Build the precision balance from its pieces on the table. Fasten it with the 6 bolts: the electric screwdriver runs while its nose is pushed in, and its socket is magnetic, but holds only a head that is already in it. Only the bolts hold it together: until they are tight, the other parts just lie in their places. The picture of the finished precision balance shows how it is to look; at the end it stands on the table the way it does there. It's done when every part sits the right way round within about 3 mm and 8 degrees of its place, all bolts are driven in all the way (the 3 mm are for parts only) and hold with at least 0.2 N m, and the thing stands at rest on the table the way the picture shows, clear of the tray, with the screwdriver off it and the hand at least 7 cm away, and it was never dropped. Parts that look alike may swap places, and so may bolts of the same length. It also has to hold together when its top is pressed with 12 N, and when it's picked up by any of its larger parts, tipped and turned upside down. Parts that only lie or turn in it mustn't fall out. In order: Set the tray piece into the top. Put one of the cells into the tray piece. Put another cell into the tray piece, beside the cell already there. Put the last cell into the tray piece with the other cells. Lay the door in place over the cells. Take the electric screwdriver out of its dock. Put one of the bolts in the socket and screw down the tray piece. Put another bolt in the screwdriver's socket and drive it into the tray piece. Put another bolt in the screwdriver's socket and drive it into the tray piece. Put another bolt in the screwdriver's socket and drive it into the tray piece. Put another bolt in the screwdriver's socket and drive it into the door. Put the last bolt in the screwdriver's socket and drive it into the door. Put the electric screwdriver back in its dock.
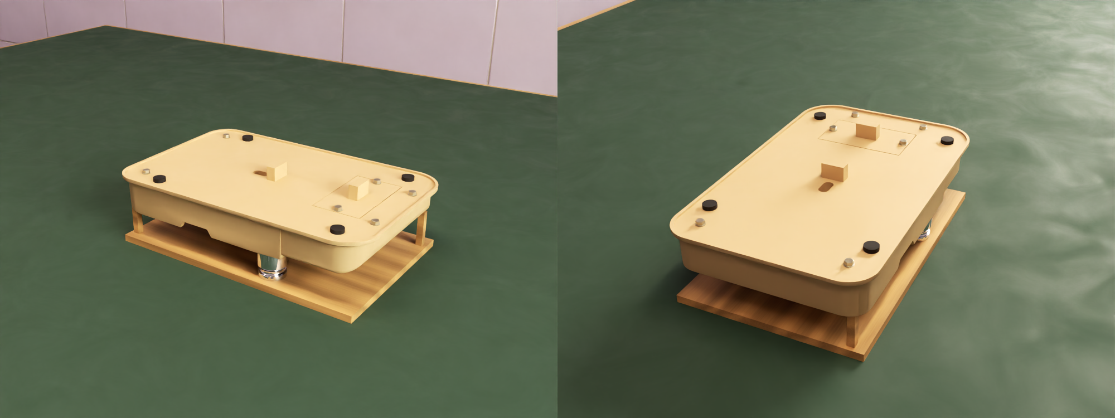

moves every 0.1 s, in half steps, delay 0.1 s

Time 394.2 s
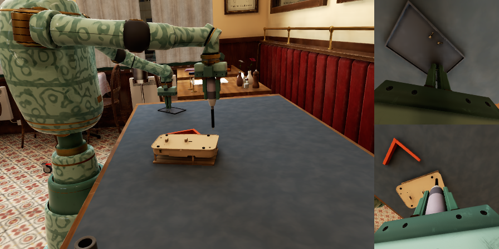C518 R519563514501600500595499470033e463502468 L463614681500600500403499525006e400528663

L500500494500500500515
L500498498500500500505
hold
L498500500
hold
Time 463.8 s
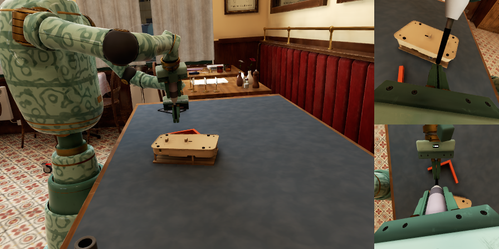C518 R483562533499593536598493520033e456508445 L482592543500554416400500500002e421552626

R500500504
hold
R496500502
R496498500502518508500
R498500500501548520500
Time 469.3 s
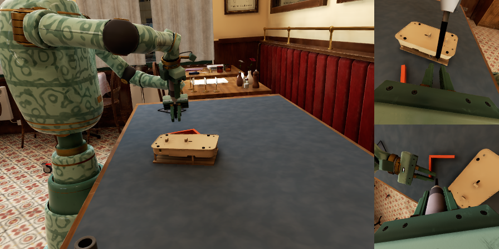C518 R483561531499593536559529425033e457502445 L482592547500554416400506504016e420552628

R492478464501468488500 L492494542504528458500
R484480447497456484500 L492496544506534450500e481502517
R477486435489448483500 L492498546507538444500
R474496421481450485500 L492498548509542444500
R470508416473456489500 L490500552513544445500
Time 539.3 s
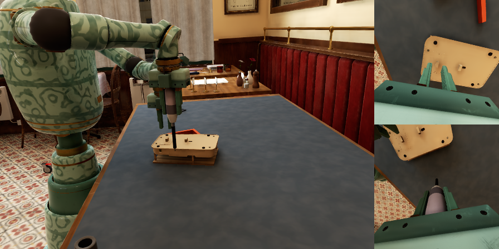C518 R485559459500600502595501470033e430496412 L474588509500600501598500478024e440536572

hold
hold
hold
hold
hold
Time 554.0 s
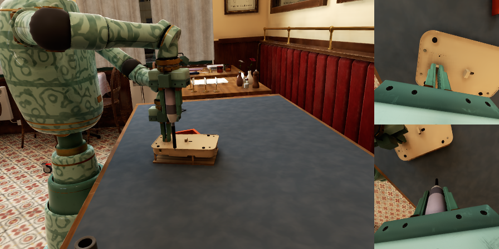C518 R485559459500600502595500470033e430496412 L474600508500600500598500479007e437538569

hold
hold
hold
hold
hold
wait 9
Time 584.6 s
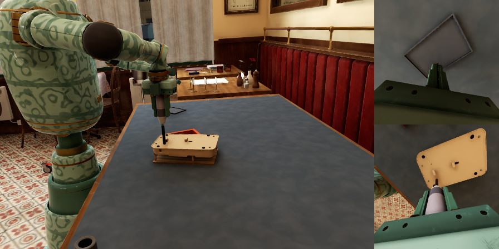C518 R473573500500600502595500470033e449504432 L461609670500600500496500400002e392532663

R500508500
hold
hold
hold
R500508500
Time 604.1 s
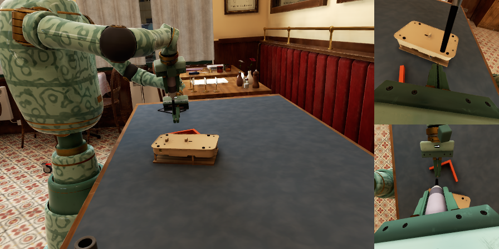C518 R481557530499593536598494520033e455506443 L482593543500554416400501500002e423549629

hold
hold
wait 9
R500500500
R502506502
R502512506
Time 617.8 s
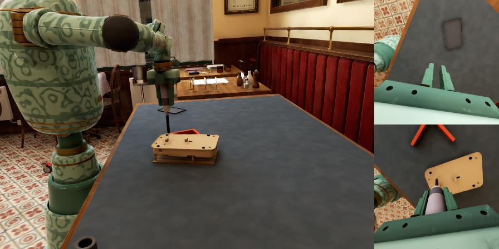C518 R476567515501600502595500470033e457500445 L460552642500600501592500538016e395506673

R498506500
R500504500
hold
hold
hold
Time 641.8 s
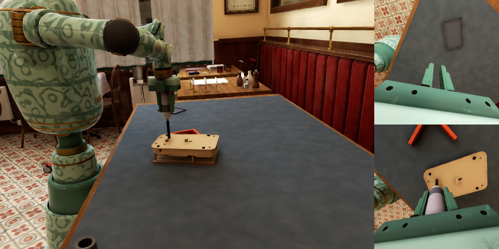C518 R476573515501600503595500470033e457502446 L460552642500600501592500538016e395506672

R501500482520500501500
R501500478524500501500
R501502476528500501500
R499506474530500501500
R499508474530500501500
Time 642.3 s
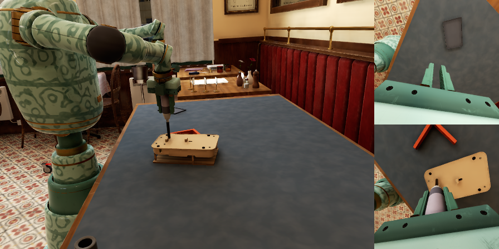C518 R476573510500598522595507471033e449506432 L460552642500600501592500538016e395506672

R499506474528502501500
R499502478522502501500
R501498482516500501500
R501486480
R499476474
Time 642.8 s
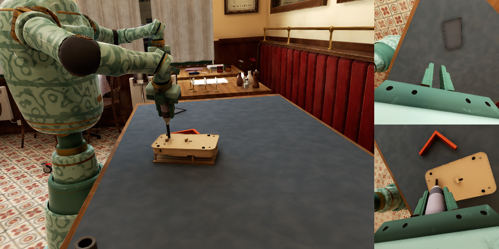C518 R477574505500590543595514473033e437511421 L460552642500600501592500538016e395506673

R502462464498500500500
R504454452494500502500
R509450436488500501500
R514450421484500499500
R514452405480500499500
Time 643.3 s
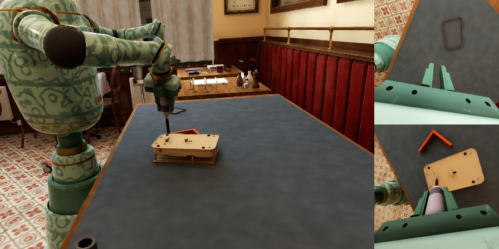C518 R478564493499591541595513472033e432504415 L460552642500600501592500538016e395506673

R515460391478500499500
R513464385478500499500
R513468385480500501500
R509472386480500501500
R501472386480500499500
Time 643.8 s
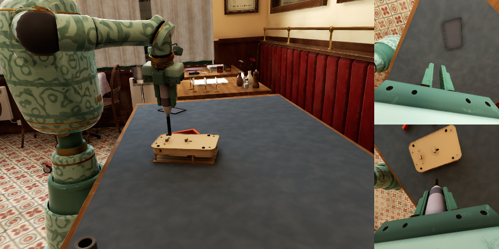C518 R482554464500597524595507471033e423497408 L460552642500600501592500538016e395506673

R493474384482500499500
R490476381484500499500
R488480381486500499500
R483484383488500499500
R477486385490500500500
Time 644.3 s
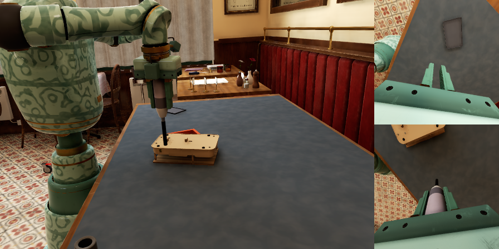C518 R480548433501600510595502470033e412493402 L460552642500600501592500538016e395506673

R469486382492502500500
R463488386494502500500
R457492394
R453496398
R449500397498500500500
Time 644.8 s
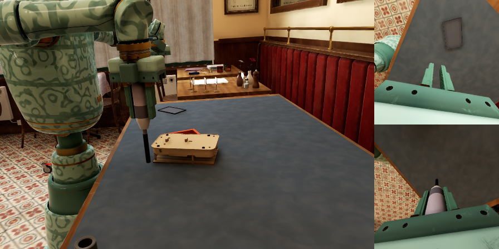C518 R472545403501600504595500470033e399492399 L460552642500600501592500538016e395506673

R447504401
R448506405e470504497
R448512407
R448522413
R454528424
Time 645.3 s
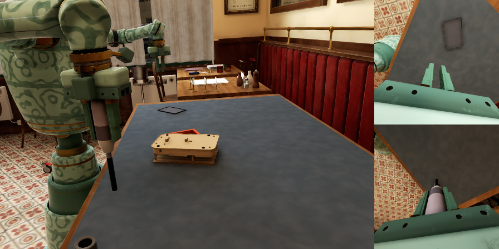C518 R458547376501600504595500470033e389492398 L460553642500600501592500538016e396507673

R461532440
R474530459
R481530473
R491518488
R496504496
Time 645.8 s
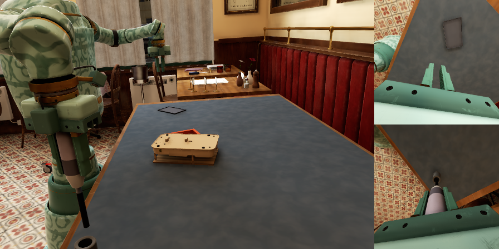C518 R449556361501600504595500470033e388492398 L460552642500600501592500538016e396507673

hold
hold
hold
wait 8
R498504500
R498514500
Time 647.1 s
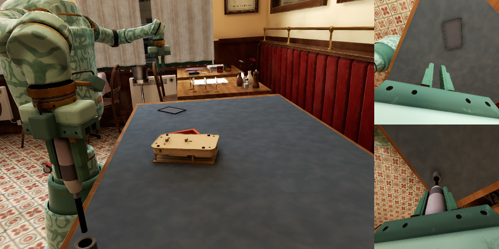C518 R449557360501600503595500470033e388492398 L460552642500600501592500538016e396507673

R496528498498500500500
R496542498
R498552498
R498558498
R496562500
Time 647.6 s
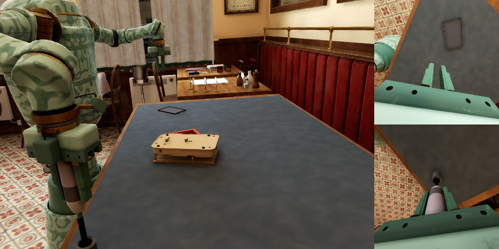C518 R448568360501600503595500470033e390493398 L460552642500600501592500538016e396507673

R496562498
R500554498500498500500
R500544500
R500530502
hold
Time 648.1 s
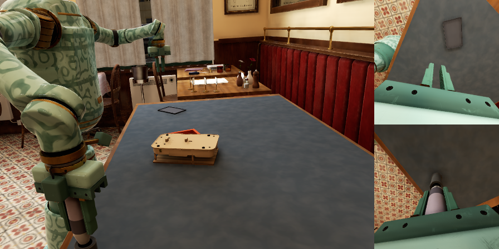C518 R448584360501600503596500471033e396497399 L460552642500600501592500538016e396507673

hold
hold
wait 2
R500500500
hold
R498502502
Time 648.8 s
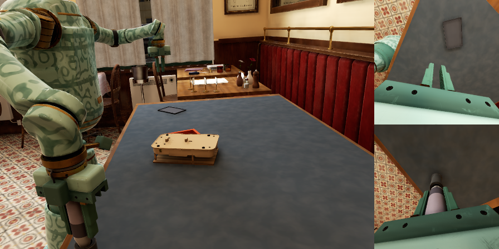C518 R448585360501600503596500470033e397497399 L460552642500600501592500538016e396507673

R498502502
R498502502
R498504502
R498504502
R498502502
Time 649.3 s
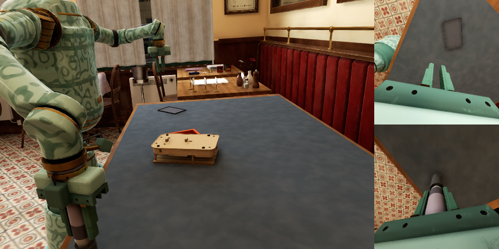C518 R448586360501600503596500471033e397498399 L460552642500600501592500538016e396507673

R498496500
hold
hold
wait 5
R498498502500500500509
hold
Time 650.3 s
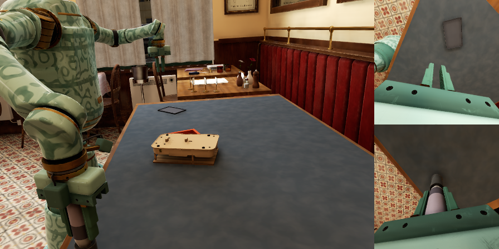C518 R448586360501600503596500470033e397498399 L460552642500600501592500538016e396507673

R498498500500500502522
R498496500
R500492502500500500505
R500482500
R500470498
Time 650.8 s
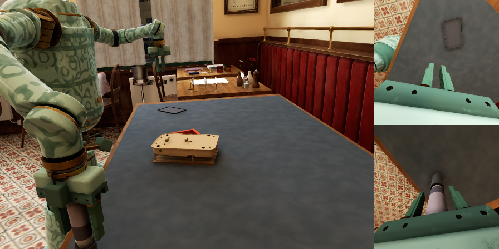C518 R448585360501600503596500470060e397497399 L460552642500600501592500538016e396507673

R502450500
R504430500
R500418498
R496414496
R494424496
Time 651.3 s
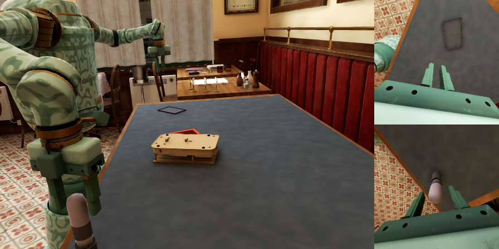C518 R448570360501600502596500470060e391493398 L460553642500600501592500538016e396507673

R496440498
R500460498
hold
R500498500
hold
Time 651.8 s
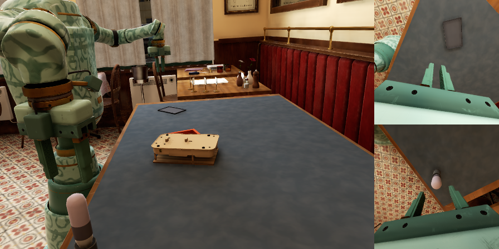C518 R448556359501600502596500470060e388491398 L460552642500600501592500538016e396507673

hold
hold
hold
hold
hold
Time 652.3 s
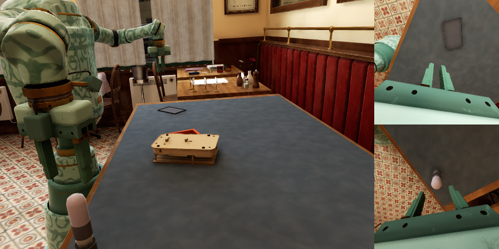C518 R448556359501600503596500470060e388491398 L460552642500600501592500538016e396507673

hold
hold
hold
hold
hold
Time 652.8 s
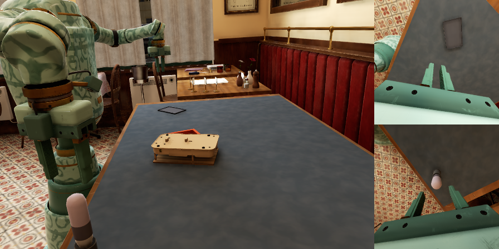C518 R448556359501600503596500470060e388491398 L460552642500600501592500538016e396507673

done
